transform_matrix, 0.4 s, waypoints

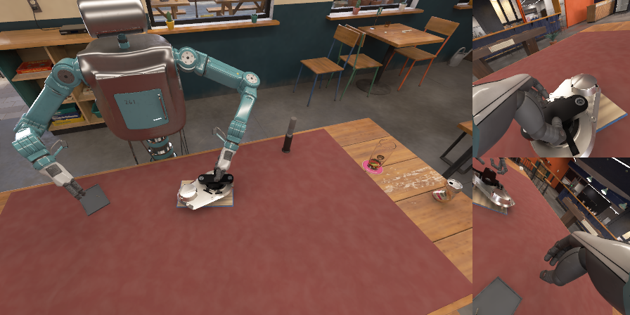R 458 -271 157, 9 10 -99, 83 53 14, 20, tips 15 29 125, 24 64 125, 6 65 125. L 466 256 99, -11 -42 -90, -96 27 -1, 30, tips 16 -15 107, 16 -78 108, 6 -43 74. Base. Camera 1102 160 850, -67 21 -71, 29 96 1
right matrix: -0.543 0.834 0.095 0.458 0.839 0.535 0.104 -0.271 0.036 0.136 -0.990 0.157; gripper: 0.020; thumb: 0.015 0.029 0.125; index: 0.024 0.064 0.125; middle: 0.006 0.065 0.125
left matrix: -0.245 -0.963 -0.110 0.466 -0.867 0.268 -0.420 0.256 0.434 -0.008 -0.901 0.099; gripper: 0.030; thumb: 0.016 -0.015 0.107; index: 0.016 -0.078 0.108; middle: 0.006 -0.043 0.074
base: 0.000 0.000 0.000

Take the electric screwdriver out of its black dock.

right matrix: -0.543 0.834 0.095 0.457 0.839 0.535 0.103 -0.270 0.035 0.136 -0.990 0.157; gripper: 0.021; index: 0.023 0.064 0.125
left matrix: -0.245 -0.963 -0.110 0.467 -0.867 0.269 -0.421 0.256 0.435 -0.008 -0.901 0.124; gripper: 0.031
